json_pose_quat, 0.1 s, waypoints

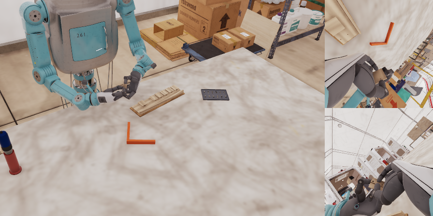R 495 9 170, -2 99 14, 97 -1 26, 1, tips 18 34 106, 19 55 108, 7 45 63. L 495 0 173, 31 -88 34, -30 25 92, 22, tips 17 -21 107, 17 -72 108, 7 -45 63. Base. Camera 1553 -586 1060, -61 47 -64, 58 82 6
{"right": {"position": [0.495, 0.009, 0.170], "rotation": [0.466, -0.391, -0.525, -0.595], "gripper": 0.001, "thumb": [0.018, 0.034, 0.106], "index": [0.019, 0.055, 0.108], "middle": [0.007, 0.045, 0.063]}, "left": {"position": [0.495, 0.000, 0.173], "rotation": [0.790, 0.571, 0.040, 0.219], "gripper": 0.022, "thumb": [0.017, -0.021, 0.107], "index": [0.017, -0.072, 0.108], "middle": [0.007, -0.045, 0.063]}, "base": [0.000, 0.000, 0.000]}

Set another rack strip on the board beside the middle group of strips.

{"right": {"position": [0.495, 0.009, 0.171], "gripper": 0.007, "thumb": [0.018, 0.031, 0.106], "index": [0.018, 0.061, 0.108], "middle": [0.007, 0.044, 0.066]}, "left": {"rotation": [0.788, 0.574, 0.041, 0.218], "gripper": 0.007, "thumb": [0.017, -0.025, 0.105], "index": [0.017, -0.067, 0.106], "middle": [0.007, -0.045, 0.062]}}
